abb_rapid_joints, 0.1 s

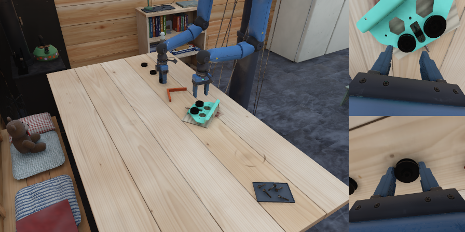R joints -2 0 75 0 -75 7, 415 -207 19, 0 0 -100, 9 100 0, 49. L joints -5 -9 101 0 -92 -92, 373 188 110, 0 -1 -100, 99 -13 0, 58. Torso joints 819. Base. Camera 1119 1223 891, -39 -70 -60, -88 48 1
T_ROB_R: MoveAbsJ [-1.5,0.1,74.9,0.1,-75.1,6.5], vmax, fine, tool0;
T_ROB_R: g_MoveTo 49.4;
T_ROB_L: MoveAbsJ [-5.2,-9.5,101.4,0.3,-92.2,-92.4], vmax, fine, tool0;
T_ROB_L: g_MoveTo 57.5;
Set_torso [819.0];
Set_base [0.0,0.0,0.0];

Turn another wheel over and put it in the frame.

T_ROB_R: MoveAbsJ [-1.5,-1.2,80.3,0.6,-79.1,6.4], vmax, fine, tool0;
T_ROB_R: g_MoveTo 40.5;
T_ROB_L: MoveAbsJ [-3.6,-8.3,100.7,4.1,-93.8,-92.5], vmax, fine, tool0;
T_ROB_L: g_MoveTo 60.8;
Set_base [0.0,0.1,0.0];
